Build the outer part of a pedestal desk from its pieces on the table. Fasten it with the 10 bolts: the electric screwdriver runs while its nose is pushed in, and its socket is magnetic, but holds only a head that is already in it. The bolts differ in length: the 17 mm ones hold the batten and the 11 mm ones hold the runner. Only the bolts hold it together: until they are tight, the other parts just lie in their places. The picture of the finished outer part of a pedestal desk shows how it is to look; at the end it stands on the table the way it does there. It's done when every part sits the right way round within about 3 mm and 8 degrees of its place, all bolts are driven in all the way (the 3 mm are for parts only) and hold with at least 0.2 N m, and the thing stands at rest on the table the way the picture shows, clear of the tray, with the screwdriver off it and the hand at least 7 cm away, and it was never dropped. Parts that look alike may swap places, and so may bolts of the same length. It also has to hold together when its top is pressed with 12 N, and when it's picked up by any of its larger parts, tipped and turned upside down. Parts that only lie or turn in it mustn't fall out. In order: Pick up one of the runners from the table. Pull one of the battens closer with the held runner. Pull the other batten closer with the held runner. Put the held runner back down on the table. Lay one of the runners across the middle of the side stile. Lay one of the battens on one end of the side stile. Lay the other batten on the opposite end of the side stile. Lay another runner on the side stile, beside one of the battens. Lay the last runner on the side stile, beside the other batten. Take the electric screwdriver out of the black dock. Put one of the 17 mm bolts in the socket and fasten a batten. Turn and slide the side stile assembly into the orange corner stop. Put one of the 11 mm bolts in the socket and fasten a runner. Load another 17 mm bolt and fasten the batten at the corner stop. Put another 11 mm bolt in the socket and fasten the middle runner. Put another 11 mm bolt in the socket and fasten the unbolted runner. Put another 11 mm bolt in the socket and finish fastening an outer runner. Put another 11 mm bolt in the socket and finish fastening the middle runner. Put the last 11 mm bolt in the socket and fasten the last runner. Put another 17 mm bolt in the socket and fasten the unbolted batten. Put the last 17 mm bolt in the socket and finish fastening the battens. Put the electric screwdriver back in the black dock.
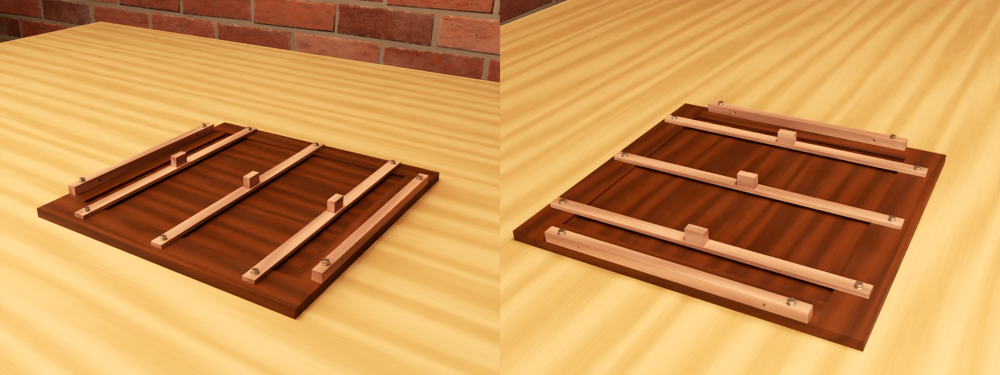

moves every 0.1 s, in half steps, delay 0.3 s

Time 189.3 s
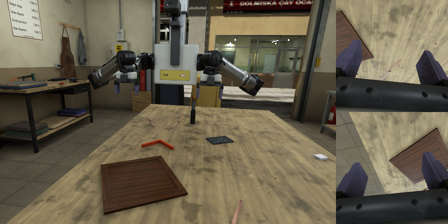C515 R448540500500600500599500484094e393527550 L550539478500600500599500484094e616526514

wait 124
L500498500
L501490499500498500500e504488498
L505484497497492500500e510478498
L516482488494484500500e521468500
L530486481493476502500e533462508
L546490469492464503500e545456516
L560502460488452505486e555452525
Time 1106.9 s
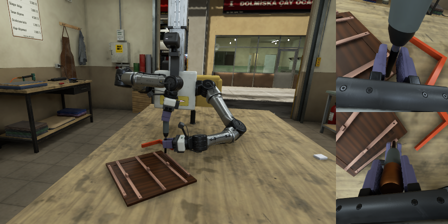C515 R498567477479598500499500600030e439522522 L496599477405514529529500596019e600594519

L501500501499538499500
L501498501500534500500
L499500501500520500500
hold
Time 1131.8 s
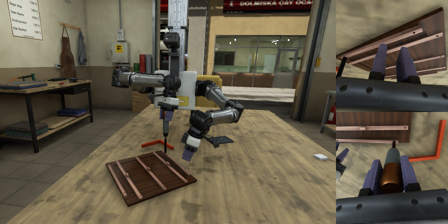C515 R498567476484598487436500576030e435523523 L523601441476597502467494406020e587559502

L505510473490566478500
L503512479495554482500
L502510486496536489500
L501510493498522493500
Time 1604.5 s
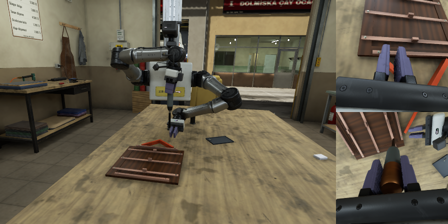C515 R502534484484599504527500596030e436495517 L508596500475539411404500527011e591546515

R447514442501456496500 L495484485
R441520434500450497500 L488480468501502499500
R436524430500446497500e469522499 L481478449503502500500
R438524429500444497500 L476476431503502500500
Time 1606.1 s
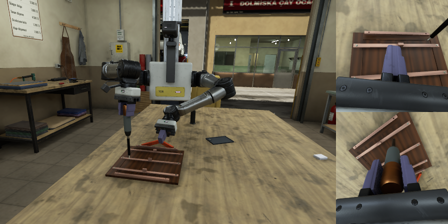C515 R455553435494599487411500546030e424515515 L492584446471546416406500533000e574530510

R494508489500490500500 L490516411510508495500
L503528425510510495500
L514542448510510495500
L525554472510510495500e476538506
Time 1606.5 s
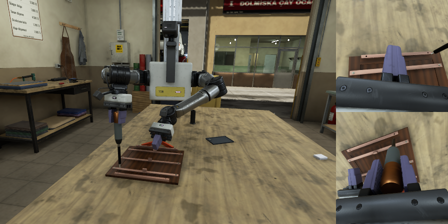C515 R450557429495599485405500530030e427517514 L487583426468552420407500537000e560530509

L529560491510508495500
L529560507508506497500
L521550513505504497500e521528500
R500498500 L515534510504502498500
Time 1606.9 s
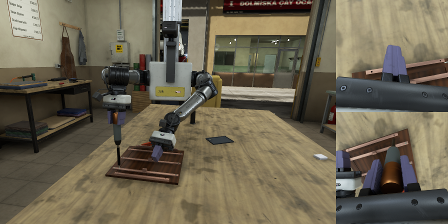C515 R450557429496599484404500529030e427517514 L491592416465558427410500544000e554536511

L509520505
L501504501
hold
hold
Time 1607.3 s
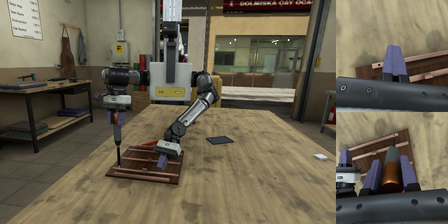C515 R450558429496599485404500529030e427518514 L495601418464562430411500546000e557540510

hold
hold
hold
hold
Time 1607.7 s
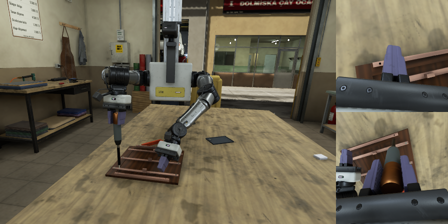C515 R450558429496599484404500529030e427518514 L495602419464562430411500546000e557540511

hold
hold
hold
hold
hold
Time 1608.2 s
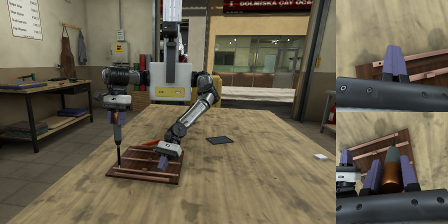C515 R450558429496599484404500529030e427518514 L495602419464562430411500546000e557540511

hold
hold
hold
hold
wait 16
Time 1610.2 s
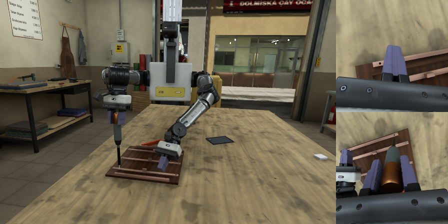C515 R450558429496599484404500529030e427518514 L495602419464562430411500546000e557540511

hold
hold
hold
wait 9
L500504497
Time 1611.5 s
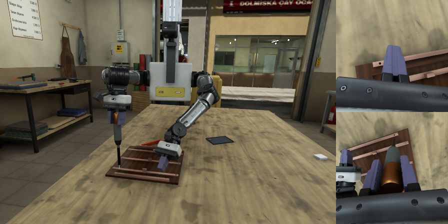C515 R450558429496599484404500529030e427518514 L495602419464562430411500546000e557540511

L500506497
L499510499
L500510497
L500512497
L500510497
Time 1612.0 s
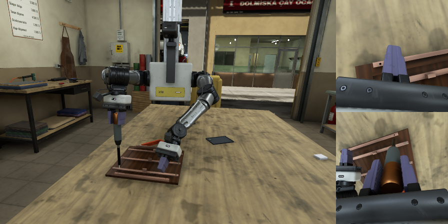C515 R450558429496599484404500529030e427518514 L495602418464562430411500546000e556541511

L500510497
L501510499
L501510499
L500508497
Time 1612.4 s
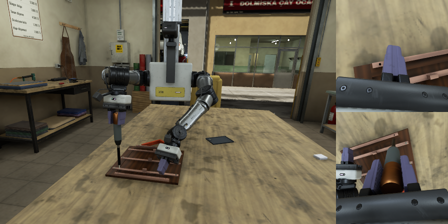C515 R450558429496599484404500529030e427518514 L494605418464562430411500546000e554544511

L499508499
L499508499
L499508499
L499506499
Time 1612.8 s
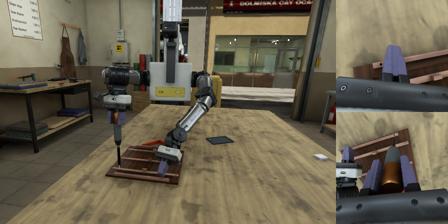C515 R450558429496599484404500529030e427518514 L495607418464562430411500546000e553545512

L500504500
L500506500
L500500500
hold
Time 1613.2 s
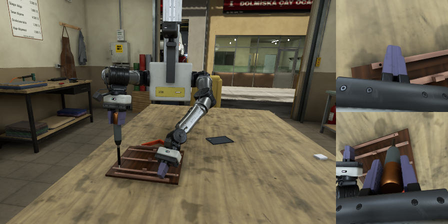C515 R450558429496599484404500529030e427518514 L494608418464562430411500546000e553546512

hold
hold
hold
hold
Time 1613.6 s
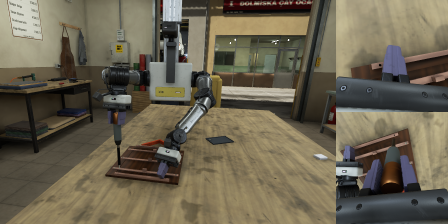C515 R450558429496599484404500529030e427518514 L494608418464562430411500546000e553546512

hold
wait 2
L500502500
hold
hold
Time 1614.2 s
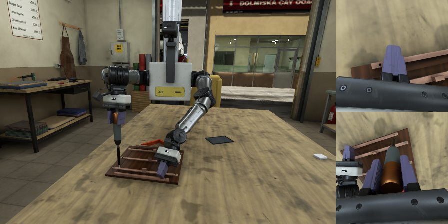C515 R450558429496599484404500529030e427518514 L494608418464562430411500546000e553546512

hold
hold
hold
hold
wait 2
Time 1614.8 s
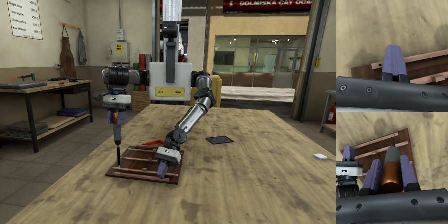C515 R450558429496599484404500529030e427518514 L494608418464562430411500546000e553546512

hold
hold
hold
hold
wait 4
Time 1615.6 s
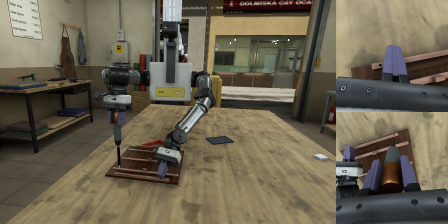C515 R450558429496599484404500529030e427518514 L494608418464562430411500546000e553546512

hold
hold
hold
hold
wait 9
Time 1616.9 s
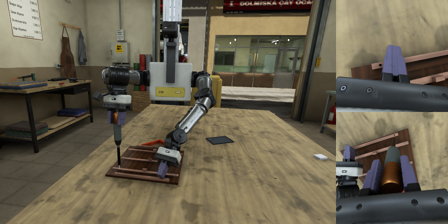C515 R450558429496599484404500529030e427518514 L494608418464562430411500546000e553546512

hold
hold
hold
hold
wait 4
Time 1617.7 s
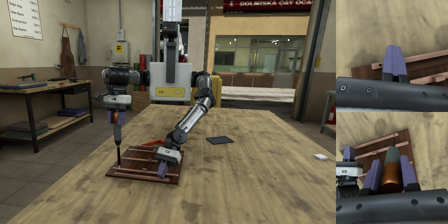C515 R450558429496599484404500529030e427518514 L494608418464562430411500546000e553546512

hold
hold
hold
hold
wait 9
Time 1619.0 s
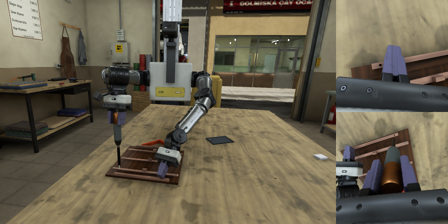C515 R450558429496599484404500529030e427518514 L494608418464562430411500546000e553546512

hold
hold
hold
hold
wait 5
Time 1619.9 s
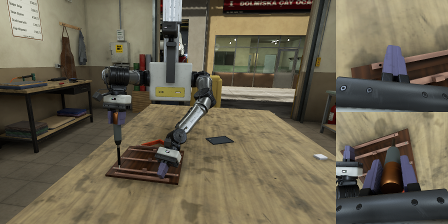C515 R450558429496599484404500529030e427518514 L494608418464562430411500546000e553546512

R499502499
R498504496
R497506495
R497506495
R496508496
R496508496
R496508496
